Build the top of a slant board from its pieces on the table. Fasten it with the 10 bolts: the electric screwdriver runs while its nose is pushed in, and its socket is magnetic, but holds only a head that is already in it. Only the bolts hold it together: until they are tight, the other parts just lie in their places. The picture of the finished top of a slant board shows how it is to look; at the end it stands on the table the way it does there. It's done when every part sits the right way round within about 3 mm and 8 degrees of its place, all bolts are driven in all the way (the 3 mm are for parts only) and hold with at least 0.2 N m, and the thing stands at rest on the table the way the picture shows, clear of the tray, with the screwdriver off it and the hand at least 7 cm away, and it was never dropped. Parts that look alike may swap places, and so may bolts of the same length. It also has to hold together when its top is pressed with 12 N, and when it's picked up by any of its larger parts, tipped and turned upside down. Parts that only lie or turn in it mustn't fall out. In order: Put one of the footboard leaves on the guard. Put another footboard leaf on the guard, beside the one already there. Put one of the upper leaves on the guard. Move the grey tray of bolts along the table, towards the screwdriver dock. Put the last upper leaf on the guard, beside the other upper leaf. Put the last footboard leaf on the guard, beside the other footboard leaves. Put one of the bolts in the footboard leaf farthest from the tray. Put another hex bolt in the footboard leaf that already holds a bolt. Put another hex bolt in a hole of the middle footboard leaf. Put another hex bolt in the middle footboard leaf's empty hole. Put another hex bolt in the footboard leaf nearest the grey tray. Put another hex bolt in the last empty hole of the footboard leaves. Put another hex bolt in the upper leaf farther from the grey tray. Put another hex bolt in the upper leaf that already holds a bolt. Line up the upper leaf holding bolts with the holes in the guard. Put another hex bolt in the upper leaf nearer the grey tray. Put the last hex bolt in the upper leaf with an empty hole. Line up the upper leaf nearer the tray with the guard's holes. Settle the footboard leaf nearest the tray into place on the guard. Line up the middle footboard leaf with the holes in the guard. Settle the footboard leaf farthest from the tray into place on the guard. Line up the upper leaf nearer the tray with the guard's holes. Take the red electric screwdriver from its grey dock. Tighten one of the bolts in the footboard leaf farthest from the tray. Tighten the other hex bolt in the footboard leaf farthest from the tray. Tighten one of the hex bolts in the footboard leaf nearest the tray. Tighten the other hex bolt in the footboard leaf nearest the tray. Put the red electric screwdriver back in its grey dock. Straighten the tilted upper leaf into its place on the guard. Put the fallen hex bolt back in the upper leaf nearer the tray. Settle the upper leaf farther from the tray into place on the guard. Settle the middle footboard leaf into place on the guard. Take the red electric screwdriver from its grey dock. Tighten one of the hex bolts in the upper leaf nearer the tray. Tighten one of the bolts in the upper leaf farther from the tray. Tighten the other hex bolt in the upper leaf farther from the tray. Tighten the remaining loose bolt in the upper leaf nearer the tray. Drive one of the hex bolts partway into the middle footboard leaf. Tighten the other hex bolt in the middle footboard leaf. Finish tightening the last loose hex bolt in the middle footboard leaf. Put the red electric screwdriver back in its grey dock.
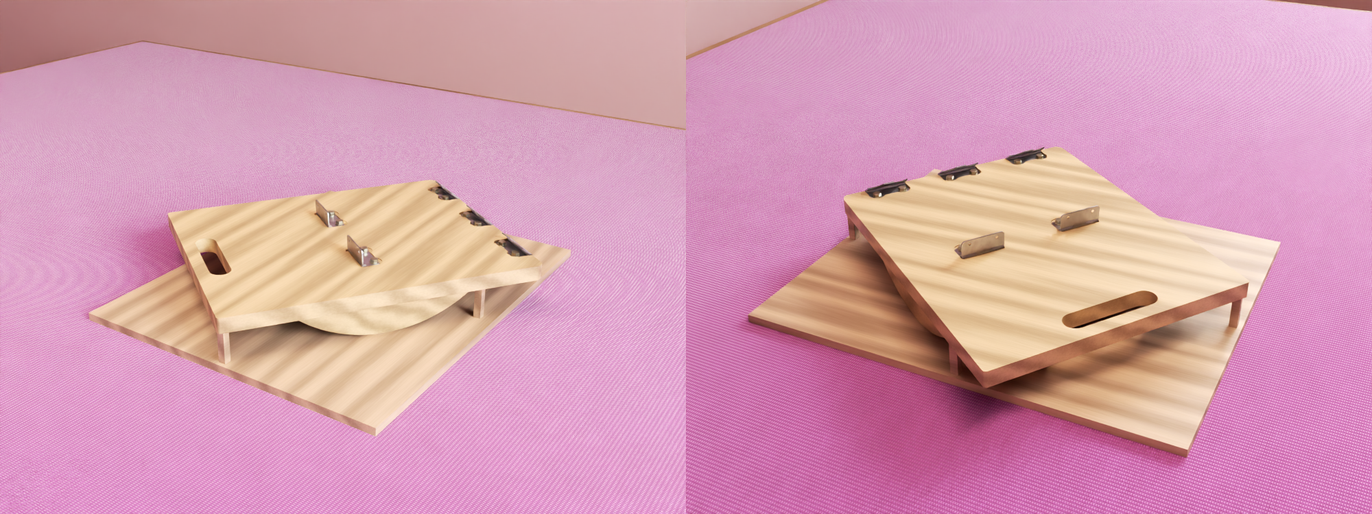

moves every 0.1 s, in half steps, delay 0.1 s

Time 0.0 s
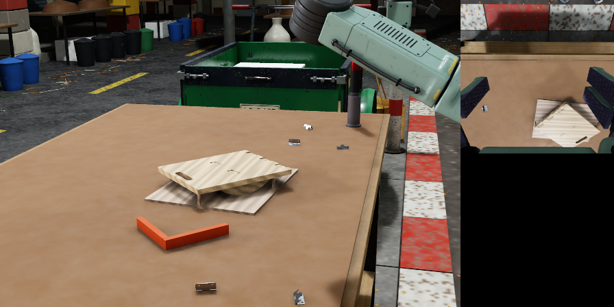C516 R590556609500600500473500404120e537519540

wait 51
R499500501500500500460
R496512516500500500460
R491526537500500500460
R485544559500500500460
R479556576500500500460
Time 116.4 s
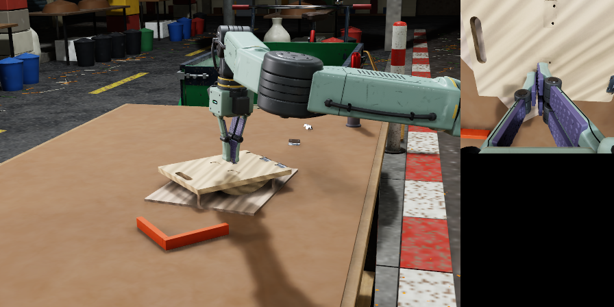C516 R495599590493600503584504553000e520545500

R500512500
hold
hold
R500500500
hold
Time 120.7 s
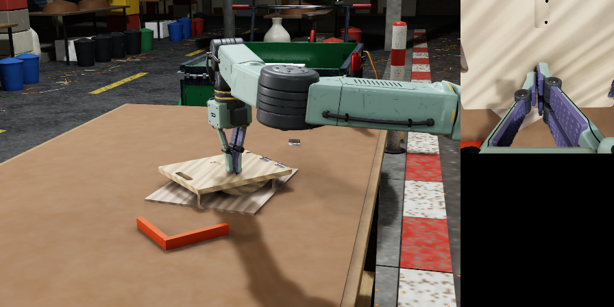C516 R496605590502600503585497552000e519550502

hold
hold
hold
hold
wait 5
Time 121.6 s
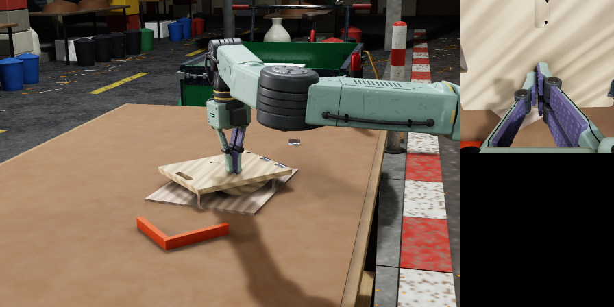C516 R496605590503600503585496552000e519550502

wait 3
R503502503
R500502503500502497514
R500502503500500497504
hold
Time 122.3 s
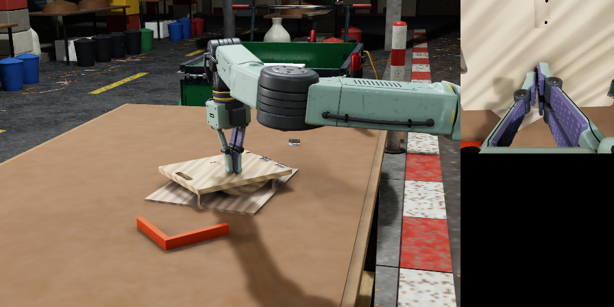C516 R496605591504600502585495552007e519550502

R500496500500500500500
R500492500
R500486500
R500484500500500500534
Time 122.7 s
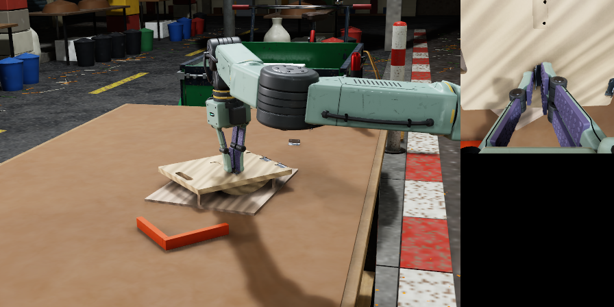C516 R496604591504600502585495552010e519550503

R501482499
R501482499
R500486500
R499492501
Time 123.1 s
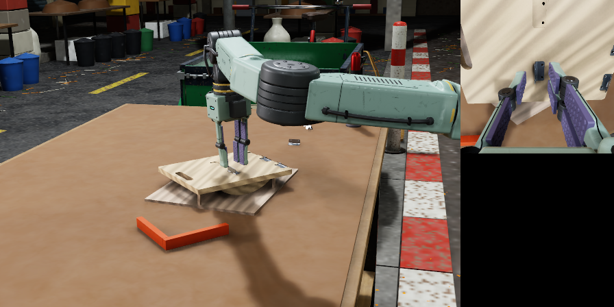C516 R496600591504600503585495552035e519548503

hold
hold
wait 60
R500498497500500500540
R499488487500500500540
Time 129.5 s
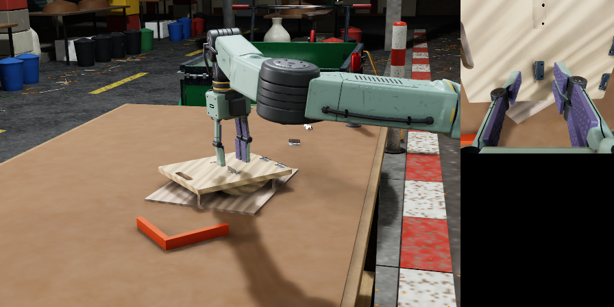C516 R496600591504600502585495552044e519547503

R495478472500500500540
R484480443500500500540
R476490415499500501540
R473498401499500501533
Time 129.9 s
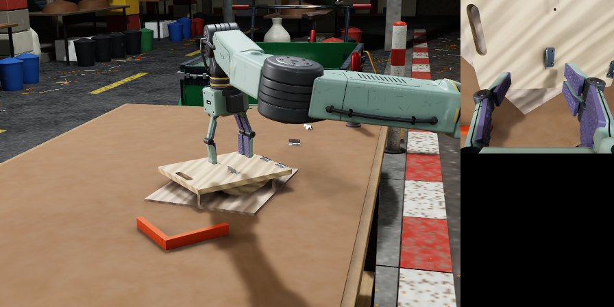C516 R494596582504600502585496552076e520546497

R474500402
R473502403
R472504402
R473502403
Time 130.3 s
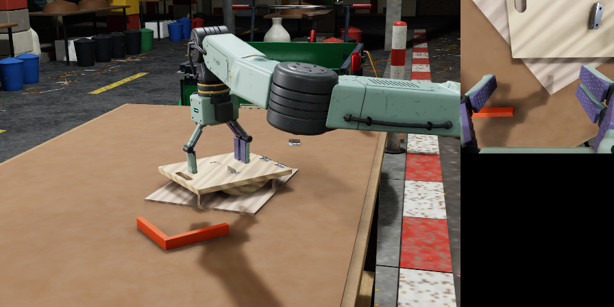C516 R488596561503600502585496552105e523546480

R476500406
R474500405e525508437
R474500405499500501500
R473500406
